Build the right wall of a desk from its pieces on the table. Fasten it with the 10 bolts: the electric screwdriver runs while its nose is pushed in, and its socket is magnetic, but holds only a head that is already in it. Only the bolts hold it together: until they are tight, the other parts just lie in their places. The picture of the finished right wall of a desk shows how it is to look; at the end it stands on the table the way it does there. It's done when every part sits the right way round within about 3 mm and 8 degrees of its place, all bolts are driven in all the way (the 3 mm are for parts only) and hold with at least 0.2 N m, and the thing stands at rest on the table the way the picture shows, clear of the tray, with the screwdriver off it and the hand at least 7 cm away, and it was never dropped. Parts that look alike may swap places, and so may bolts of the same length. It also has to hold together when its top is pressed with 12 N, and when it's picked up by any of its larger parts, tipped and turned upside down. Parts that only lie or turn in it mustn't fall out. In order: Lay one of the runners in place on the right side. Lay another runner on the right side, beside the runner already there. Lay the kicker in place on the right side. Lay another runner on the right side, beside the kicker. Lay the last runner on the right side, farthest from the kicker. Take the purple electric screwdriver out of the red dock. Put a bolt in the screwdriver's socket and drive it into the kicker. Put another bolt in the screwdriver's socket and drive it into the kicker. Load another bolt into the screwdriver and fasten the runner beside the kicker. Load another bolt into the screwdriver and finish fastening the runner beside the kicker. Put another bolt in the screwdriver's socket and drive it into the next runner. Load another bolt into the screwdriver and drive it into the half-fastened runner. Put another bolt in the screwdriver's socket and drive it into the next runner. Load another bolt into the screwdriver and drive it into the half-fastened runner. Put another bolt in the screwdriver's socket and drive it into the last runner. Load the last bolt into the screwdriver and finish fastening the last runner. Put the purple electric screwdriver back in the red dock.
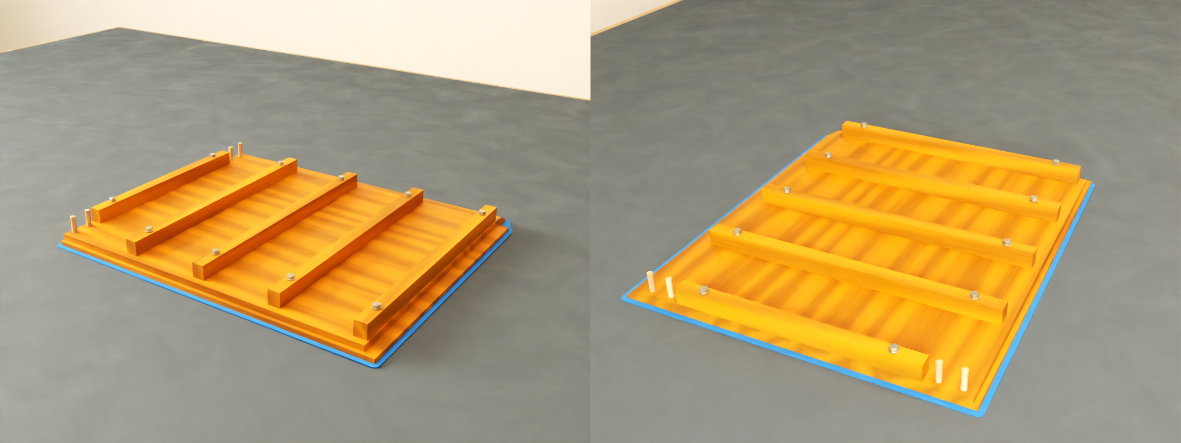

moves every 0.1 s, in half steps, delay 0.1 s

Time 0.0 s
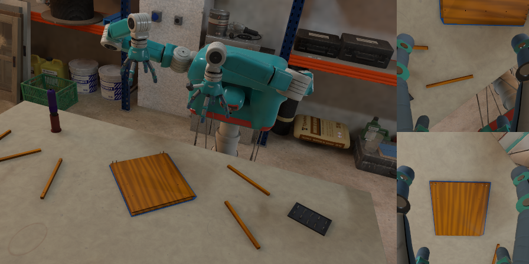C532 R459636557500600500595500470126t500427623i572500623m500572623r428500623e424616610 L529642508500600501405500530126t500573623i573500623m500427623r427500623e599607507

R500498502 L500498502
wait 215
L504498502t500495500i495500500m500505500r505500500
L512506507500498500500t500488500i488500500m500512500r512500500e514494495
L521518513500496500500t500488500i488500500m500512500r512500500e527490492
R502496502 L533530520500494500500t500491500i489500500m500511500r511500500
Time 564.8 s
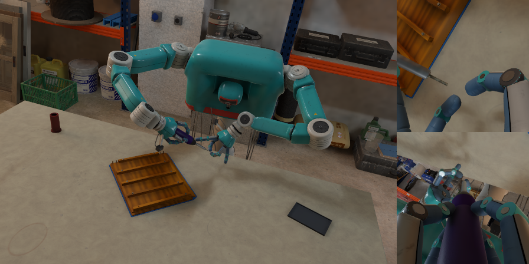C532 R508677515571561537459493591029t500479622i521500623m500522622r479500622e441627559 L541707535436576487480500598012t500513611i595500609m500488611r404500609e639656510

R466474470492506528500t501523487i466501477m506467478r531501480 L502496502e502500500
R459476483488508539500t501523487i466501477m506467478r531501480e504444504 L515504509500502498500
R456486493489510545500t501523487i466501477m506467478r531501480 L533516516500500494500
R456478493485512545500t501523487i466501477m506467478r531501480 L543490519503500480500
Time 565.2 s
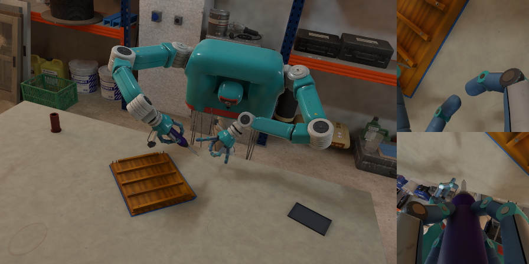C532 R500674509556577529465490593029t500479622i521500623m500522622r479500622e442617560 L543709536437577488481500598012t500513611i595500610m500488611r404500609e641657511

R454482499483512545500t501523487i466501477m506467478r531501480 L548466527506500462500
R452484499483512547500t501523487i466501476m506467478r531501480 L550452527509500448500
R454486499483512545500t501523487i466501476m506467478r531501480 L552446527512500443500
R456486497481514543500t501523487i466501477m506467478r531501480 L554442527512500441500
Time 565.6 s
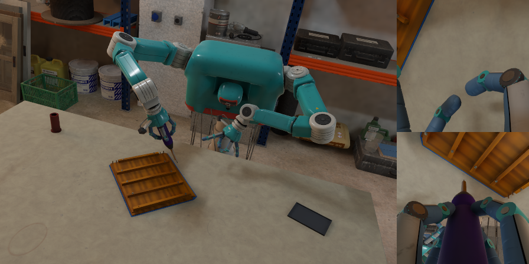C532 R489672507528595515477492597029t500479622i521500622m500522622r479500622e442605564 L554702541462592492481500598012t500513611i595500610m500488611r404500609e633640506

R458484499481512541500t501523487i466501476m506467478r531501480 L550444527511500445500e446416499
R468486500486510531500t501523487i465501476m506467478r531501480 L539456522509500456500
R482490499491506519500t501523487i465501476m506467478r531501480 L525470514506500472500
R492494500495502510500t501523487i465501476m506467478r531501480 L514484507503500486500
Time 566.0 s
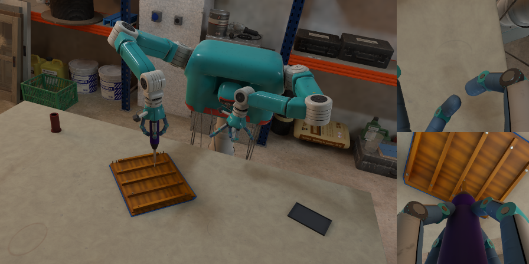C532 R481670506503600501487499599029t500479622i521500623m500522622r479500622e443599566 L564693546496600499481500598012t500513611i595500610m500488611r404500609e625627506

Rt501523487i465501476m506467478r531501480 L504490504502500494500
Rt501523487i465501476m506467478r531501480
Rt501523487i465501476m506467478r531501480
Rt501523487i465501476m506467478r531501480
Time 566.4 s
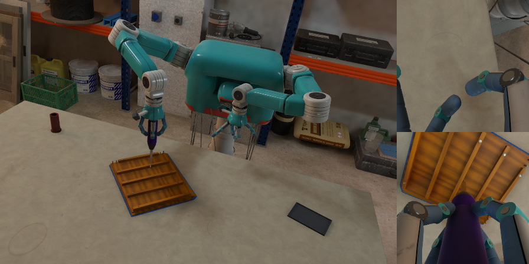C532 R480670506500600500487500599029t500479622i521500623m500522622r479500622e443599566 L565691546500600501481499598012t500513611i595500610m500488611r404500609e625626506

Rt501523487i465501476m506467478r531501480
Rt501523487i465501476m506467478r531501480
Rt501523487i465501476m506467478r531501480
Rt501523487i465501476m506467478r531501480
Rt501522487i465501476m506467478r531501480
Rt501522487i465501476m506467478r531501480
Rt501523487i465501476m506467478r531501480
Rt501523487i465501476m506467478r531501480
Rt501522487i465501476m506467478r531501480
Rt501522487i465501476m506467478r531501480
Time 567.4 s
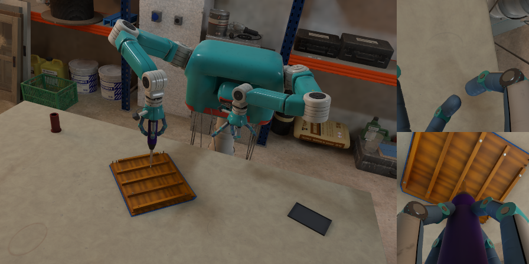C532 R480670506501600500487500599029t500479623i521500623m500522622r479500622e443599566 L565691546500600501481499598012t500513611i595500610m500488611r404500609e625626506

Rt501522487i465501476m506467478r531501480
Rt501522488i465501476m506467478r531501480
Rt501522488i465501476m506467478r531501480
Rt501522488i465501476m506467478r531501480
Rt501523487i465501476m506467478r531501480
Rt501523487i465501476m506467478r531501480
Rt501523487i465501476m506467478r531501480
Rt501523487i465501476m506467478r531501480
Rt501523487i465501476m506467478r531501480
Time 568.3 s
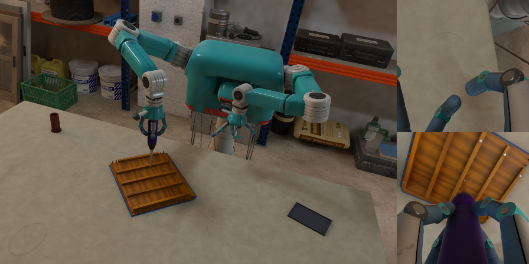C532 R480670506501600500487500599029t500479623i521500623m500522622r479500622e443599566 L565691546500600501481499598012t500513611i595500610m500488611r404500609e625626506

Rt501523487i465501476m506467478r531501480
Rt501523487i465501476m506467478r531501480
Rt501523487i465501476m506467478r531501480 B500500501
R504494498t501522487i465501476m506467478r531501480 L504496502 B497500509
R517494489500496500500t501522487i465501476m506467478r531501480 L512496503498496500500 B492500525
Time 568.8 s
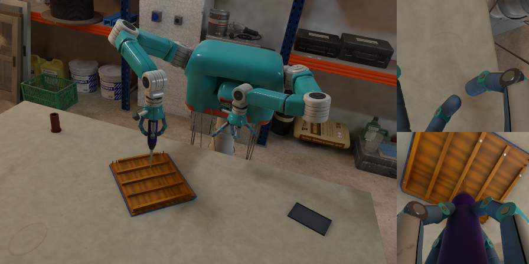C532 R481670505501600500487500599029t500479623i521500622m500522622r479500622e444599566 L566691546500600501480499598012t500513611i595500610m500488611r404500609e626626507

R539492478498490500500t501523487i465501476m506467478r531501480 L524498503498490500500 B486500542
R554492471498488502500t501523487i465501476m506467478r531501480 L534498504500488500500 B482501554
R554494471500488502500t501523487i465501476m506467478r531501480 L534498506500488500500 B480502565
R552496473500490500500t501522488i465501476m506467478r531501480 L530498506500488500500 B479504572
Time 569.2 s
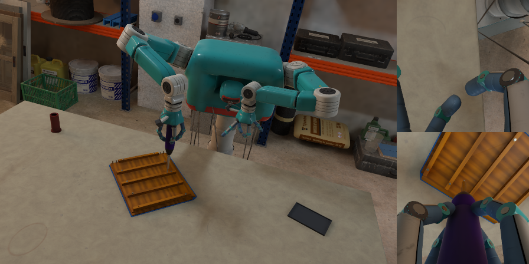C532 R505670498500600500466500594029t500479623i521500623m500522622r479500622e458600551 L580691555500600500460500592012t500513611i595500610m500488611r404500609e643626524

R543494483500492500500t501522488i465501476m506467478r531501480 L526496506500492500500 B480505574
R526494494500494500500t501523488i465501476m506467478r531501480 L518496505500496500500 B482507573
R512494503t501523487i465501476m506467478r531501480 L510498503 B486509564
R488496507498504500500t501523487i465501476m506467478r531501480e490490507 L498498498500504500500 B491511549
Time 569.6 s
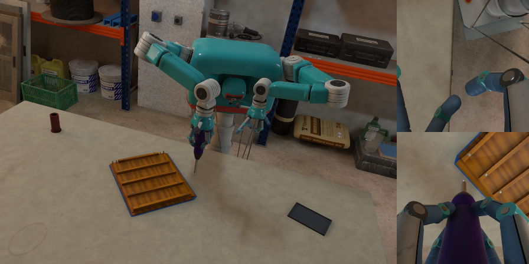C532 R528670497500600500449500586029t500479623i521500623m500522622r479500622e473601541 L591691567500600500444500583012t500513611i595500610m500488611r404500609e659626545

R463496512500510500500t501523487i465501475m506467478r531501480 L485496491500508500500
R447494517500514498500t501523487i465501475m506467478r531501480 L477496489500512500500
R445494519500514498500t501523487i465501476m506467478r531501480 L477498491500514500500
R455492519500510500500t501523487i465501476m506467478r531501480 L480496495500510500500
